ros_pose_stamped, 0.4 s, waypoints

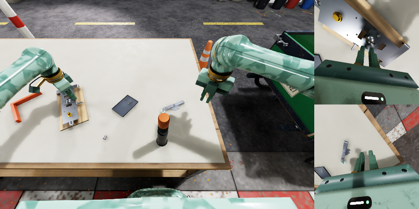R 486 -203 122, 0 0 -100, -51 -86 0, 14. L 563 410 49, 0 -1 -100, 65 76 -1, 14. Base. Camera 171 -1 525, 58 -1 -81, -1 -100 0
right_pose: {position: {x: 0.4859, y: -0.2029, z: 0.1219}, orientation: {x: -0.964, y: 0.265, z: 0.002, w: 0.001}}
right_gripper: {position: 0.0137}
left_pose: {position: {x: 0.5627, y: 0.4105, z: 0.0489}, orientation: {x: 0.344, y: 0.939, z: -0.006, w: 0.002}}
left_gripper: {position: 0.0136}
base: {forward: 0.0000, left: 0.0000, turn_left: 0.000}

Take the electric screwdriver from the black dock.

right_pose: {position: {x: 0.4858, y: -0.2028, z: 0.1222}, orientation: {x: -0.964, y: 0.265, z: 0.002, w: 0.001}}
left_pose: {position: {x: 0.5627, y: 0.4107, z: 0.0503}, orientation: {x: 0.343, y: 0.939, z: -0.007, w: 0.002}}
left_gripper: {position: 0.0106}
base: {forward: 0.0001, left: 0.0001, turn_left: 0.000}
